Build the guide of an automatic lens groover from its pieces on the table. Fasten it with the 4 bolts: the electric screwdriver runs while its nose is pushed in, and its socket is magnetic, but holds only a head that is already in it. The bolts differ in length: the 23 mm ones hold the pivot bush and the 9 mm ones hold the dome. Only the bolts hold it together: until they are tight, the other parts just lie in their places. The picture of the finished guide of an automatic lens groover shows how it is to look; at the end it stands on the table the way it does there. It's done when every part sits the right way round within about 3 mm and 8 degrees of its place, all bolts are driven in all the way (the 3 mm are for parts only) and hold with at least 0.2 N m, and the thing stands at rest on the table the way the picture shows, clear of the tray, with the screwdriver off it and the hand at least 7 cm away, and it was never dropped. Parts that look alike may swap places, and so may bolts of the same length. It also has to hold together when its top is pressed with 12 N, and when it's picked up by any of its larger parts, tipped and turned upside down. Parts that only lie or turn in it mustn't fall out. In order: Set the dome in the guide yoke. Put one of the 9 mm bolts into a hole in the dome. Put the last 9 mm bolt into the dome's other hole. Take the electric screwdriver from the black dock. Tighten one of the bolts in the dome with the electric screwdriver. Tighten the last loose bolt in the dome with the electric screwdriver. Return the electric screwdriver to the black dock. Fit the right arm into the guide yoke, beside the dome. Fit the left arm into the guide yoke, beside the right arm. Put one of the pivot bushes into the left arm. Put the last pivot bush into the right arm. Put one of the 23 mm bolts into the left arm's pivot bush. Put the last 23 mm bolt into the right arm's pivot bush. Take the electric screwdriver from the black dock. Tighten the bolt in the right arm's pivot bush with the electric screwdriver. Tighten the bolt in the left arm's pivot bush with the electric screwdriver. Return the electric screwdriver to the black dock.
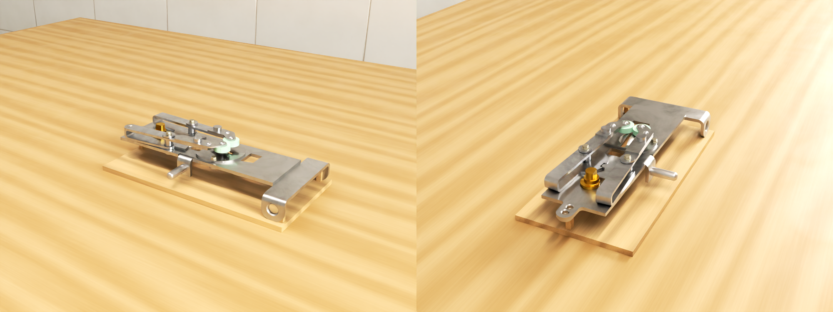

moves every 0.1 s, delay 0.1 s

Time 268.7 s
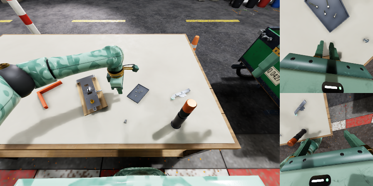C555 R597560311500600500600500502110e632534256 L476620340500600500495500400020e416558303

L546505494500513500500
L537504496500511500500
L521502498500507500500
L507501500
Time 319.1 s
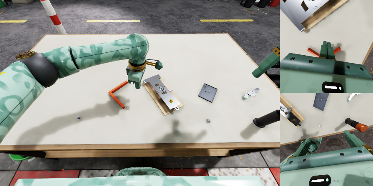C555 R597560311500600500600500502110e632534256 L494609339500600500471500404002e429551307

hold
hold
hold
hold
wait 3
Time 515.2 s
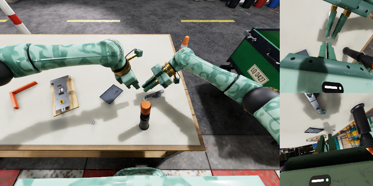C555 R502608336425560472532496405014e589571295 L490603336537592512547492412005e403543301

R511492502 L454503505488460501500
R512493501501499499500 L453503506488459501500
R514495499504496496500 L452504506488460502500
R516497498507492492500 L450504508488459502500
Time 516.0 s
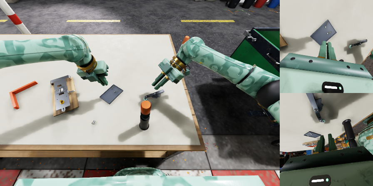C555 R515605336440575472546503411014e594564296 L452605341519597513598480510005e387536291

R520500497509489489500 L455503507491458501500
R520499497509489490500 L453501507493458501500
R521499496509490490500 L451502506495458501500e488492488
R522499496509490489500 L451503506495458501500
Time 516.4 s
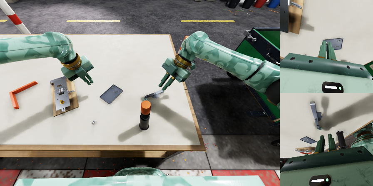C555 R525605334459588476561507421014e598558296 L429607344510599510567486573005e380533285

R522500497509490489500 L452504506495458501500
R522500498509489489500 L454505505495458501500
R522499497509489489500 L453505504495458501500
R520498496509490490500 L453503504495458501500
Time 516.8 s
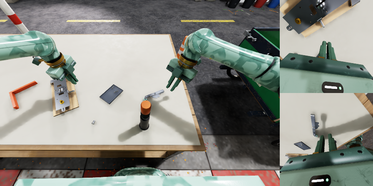C555 R533605333475595482572507431014e601555295 L411609346505600506518493598005e377532282

R519498496509490490500e507497495 L457504504495460501500
R520498497509490489500 L465507504496465501500
R520498498509490489500 L479513503498479501500
R519498499508491490500 L490517501
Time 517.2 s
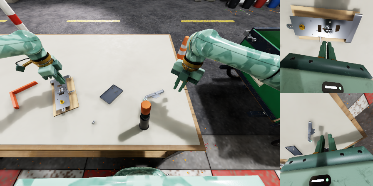C555 R543604332494600495584503445014e605553292 L394613349502600501463500593005e377533282

R512498499505494494500 L497513500
R506499499502497497500 L499505500
hold
L500500500
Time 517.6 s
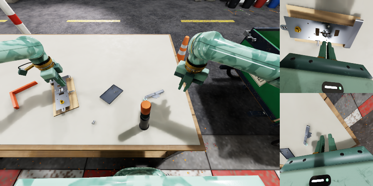C555 R546604332500600500587500451014e607552292 L393616349502600501463500593005e378535282

hold
hold
hold
hold
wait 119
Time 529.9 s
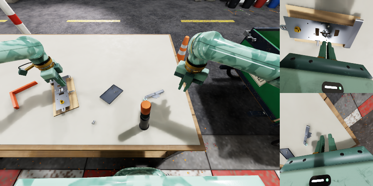C555 R546604332500600500587500450014e607552292 L393617349502600501463500593005e378535282

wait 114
L500500500500495500500
L500502500500482500500
L500504500499473500500
L500505500499481500500
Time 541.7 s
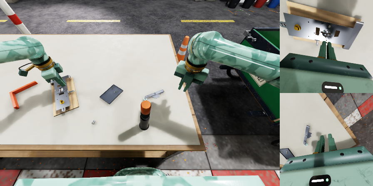C555 R546604332500600500587500450014e607552292 L393617349502600501447500585005e378535283

L501505500500493500500
hold
L500500499
hold
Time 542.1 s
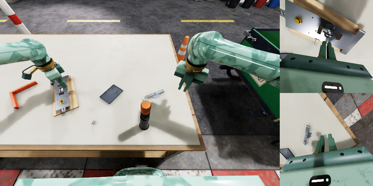C555 R546604332500600500587500450014e607552292 L393619349502600501438500578005e379536283

hold
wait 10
L499500499500500501500
hold
L500500500
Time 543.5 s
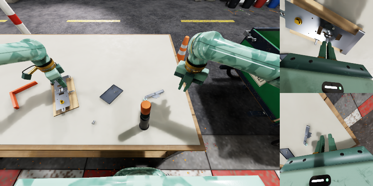C555 R546604332500600500587500450014e607552292 L393619349501600501438500578005e379536283

hold
L500501499
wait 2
L501500500
L501501500
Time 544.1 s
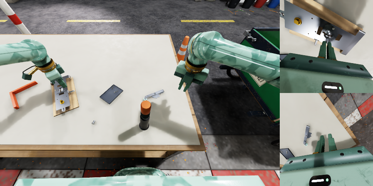C555 R546604332500600500587500450014e607552292 L393620349501600501438500578005e379536283

hold
hold
L499501500
L499500499
hold
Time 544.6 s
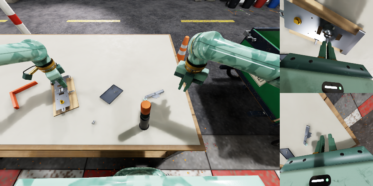C555 R546604332500600500587500450014e606552292 L393620349501600501438500578005e379536284

hold
L500501499
hold
L501500499
hold
L500500500
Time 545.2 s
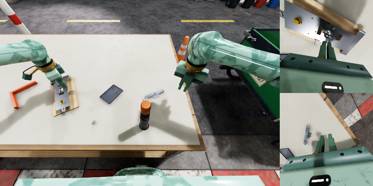C555 R546604332500600500587500450014e606552292 L393620349501600501438500578005e379536284

hold
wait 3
Le493524491
hold
hold
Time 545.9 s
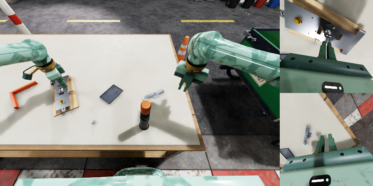C555 R546604332500600499587500450014e606552292 L393619349501600500438500578005e377542281

hold
hold
hold
hold
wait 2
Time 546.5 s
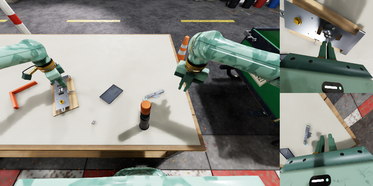C555 R546604332500600500587500450014e607551292 L393619349501600501438500578005e377542281

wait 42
L501501499
hold
L500500500
hold
hold
hold
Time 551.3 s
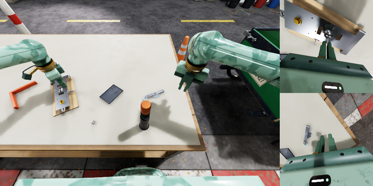C555 R546604332500600500587500450014e607551292 L393619349501600501438500578005e377542282

L499501500
L499500499
hold
L500500499
L501500499
L502500500
hold
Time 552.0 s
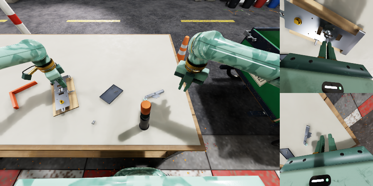C555 R546604332500600500587500450014e607551292 L393619349501600501438500578005e377542281

L500500501
L499501501
L498500500
L498500499
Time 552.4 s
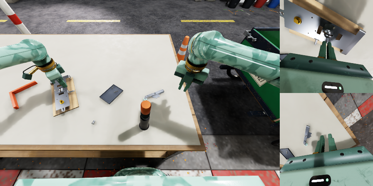C555 R546604332500600500587500450014e607551292 L393619349501600500438500578005e377542282

L499500498
hold
L501500499
hold
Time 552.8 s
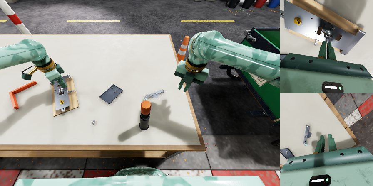C555 R546604332500600500587500450014e607551292 L393619349501600501438500578005e377542281

hold
hold
L500501500
hold
hold
Le499507497
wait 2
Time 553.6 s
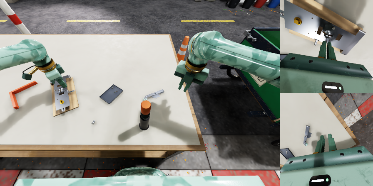C555 R546604332500600500587500450014e607552292 L393619349501600501438500578005e377544281

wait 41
L500500500
hold
hold
hold
hold
hold
hold
L500500499
hold
L500500500
hold
L500500501
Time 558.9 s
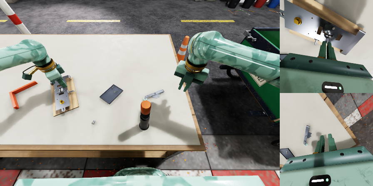C555 R546604332500600500587500450014e607552292 L393619349501600500438500578005e377544281

L499500500
hold
hold
L500500498
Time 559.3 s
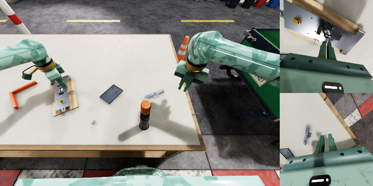C555 R546604332500600500587500450014e607552292 L393619349501600501438500578005e377544281

L501500498
hold
L501501500
L501500501
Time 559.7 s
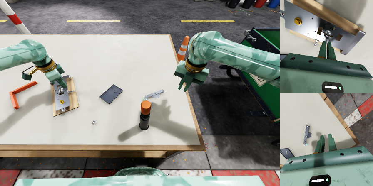C555 R546604332500600500587500450014e607552292 L393619349501600501438500578005e377544281

L500500502
hold
L498500499
hold
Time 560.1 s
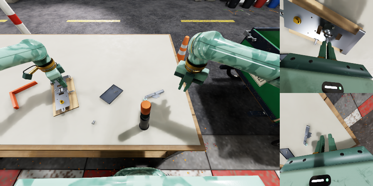C555 R546604332500600500587500450014e607552292 L393619349501600500438500578005e377544281

L499500498
L501500498
hold
L501500500
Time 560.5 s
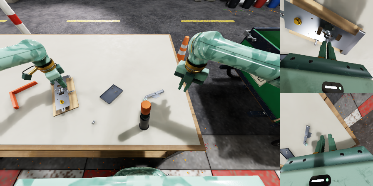C555 R546604332500600500587500450014e607552292 L393619349501600501438500578005e377544281

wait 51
L500501500
hold
L499500500
hold
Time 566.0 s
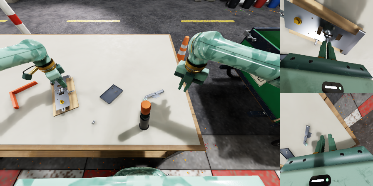C555 R546604332500600500587500450014e607552292 L393619349501600500438500578005e377544281

hold
L501500499
hold
hold
L500500500
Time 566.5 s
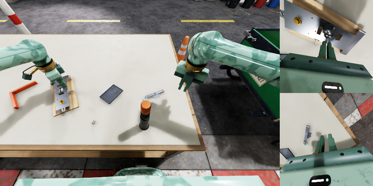C555 R546604332500600500587500450014e607552292 L393619349501600501438500578005e377544281

hold
L499500501
L499500500
L499500499
L500500498
hold
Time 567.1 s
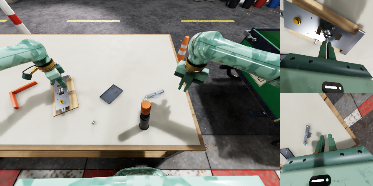C555 R546604332500600500587500450014e607552292 L393619349501600501438500578005e377544281

L501501499
L502500500
hold
L500500501
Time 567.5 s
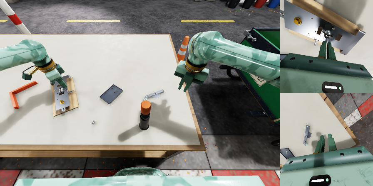C555 R546604332500600500587500450014e607552292 L393619349501600501438500578005e377544281

L499500501
L498500501
L498500499
L499500498
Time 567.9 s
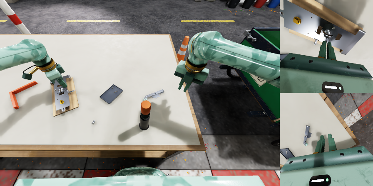C555 R546604332500600500587500450014e607552292 L393619349501600500438500578005e377544281

L500500498
L501500498
L501500499
hold
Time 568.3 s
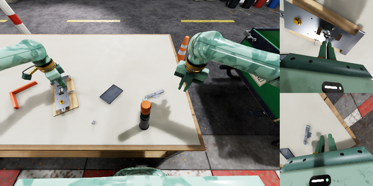C555 R546604332500600500587500450014e607552292 L393619349501600501438500578005e377544281

hold
hold
hold
hold
hold
hold
hold
hold
hold
hold
L500500500
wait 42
L500501499
hold
L500500499
L501500499
hold
L501500500
L500500501
hold
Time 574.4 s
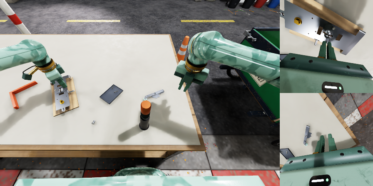C555 R546604332500600500587500450014e607552292 L393619349501600501438500578005e377544281

L499500499
hold
L499500498
hold
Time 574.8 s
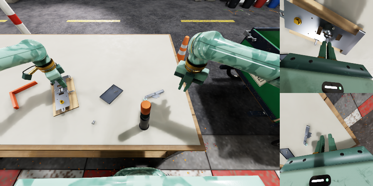C555 R546604332500600500587500450014e607552292 L393619349501600501438500578005e377544281

L501500499
L502501500
L502500501
L500500501
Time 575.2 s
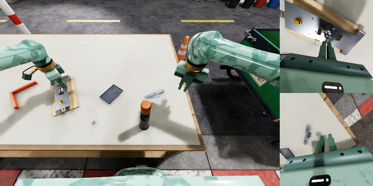C555 R546604332500600500587500450014e607552292 L393619349501600501438500578005e377544281

L499500501
L498500500
L498500499
L499500498
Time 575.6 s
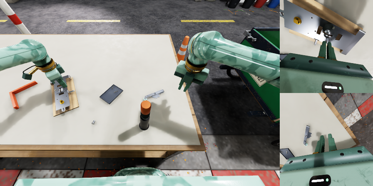C555 R546604332500600500587500450014e607552292 L393619349501600501438500578005e377544281

hold
L501500499
hold
L501500500
hold
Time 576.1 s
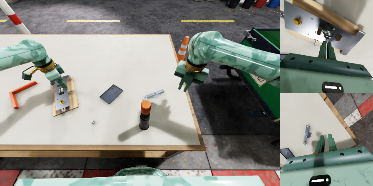C555 R546604332500600500587500450014e607552292 L393620349500600500438500578005e377544281

hold
hold
hold
hold
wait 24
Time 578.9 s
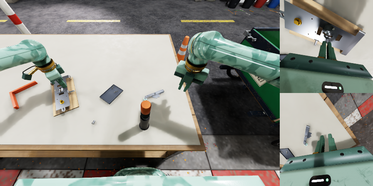C555 R546604332500600500587500450014e607552292 L393620349500600500438500578005e377544281

hold
hold
hold
hold
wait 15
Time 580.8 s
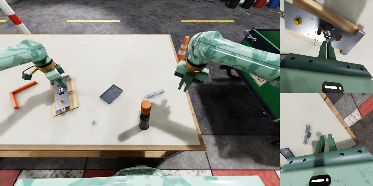C555 R546604332500600500587500450014e607552292 L393620349500600500438500578005e377544281

L501500501
hold
hold
L500500501
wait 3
L501500500
L501500501
hold
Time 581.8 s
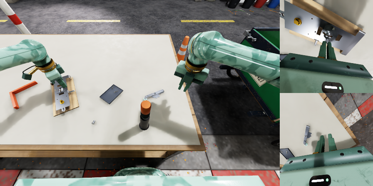C555 R546604332500600500587500450014e607552292 L393620349500600500438500578005e377544281

hold
L500500502
L500500501
hold
L499500499
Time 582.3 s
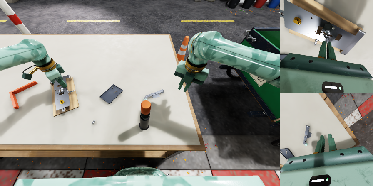C555 R546604332500600500587500450014e607552292 L393619349501600500438500578005e377544281

L500500498
hold
L501500499
L501500501
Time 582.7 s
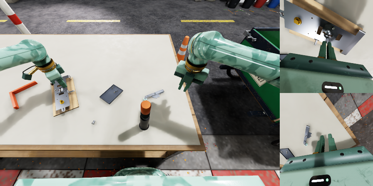C555 R546604332500600500587500450014e607552292 L393619349501600501438500578005e377544281

hold
L499500501
L498500500
L498500499
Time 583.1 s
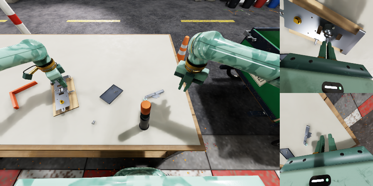C555 R546604332500600500587500450014e607552292 L393619349501600500438500578005e377544281

L498500498
L500501498
hold
L501500499
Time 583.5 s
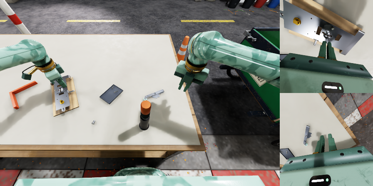C555 R546604332500600500587500450014e607552292 L392619349501600501438500578005e377544281

L501500500
hold
hold
hold
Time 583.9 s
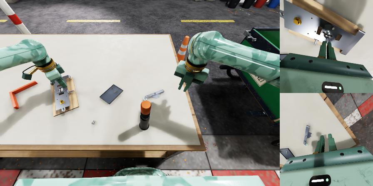C555 R546604332500600500587500450014e607552292 L393619349501600501438500578005e377544281

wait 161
L500498499
L500496499
L499494499
L499494499e499494499
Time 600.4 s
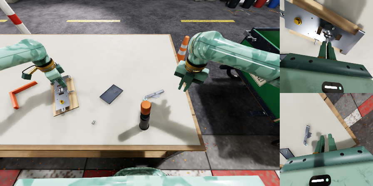C555 R546604332500600500587500450014e607552292 L393619349501600501438500578005e377544281

L499496500
hold
hold
hold
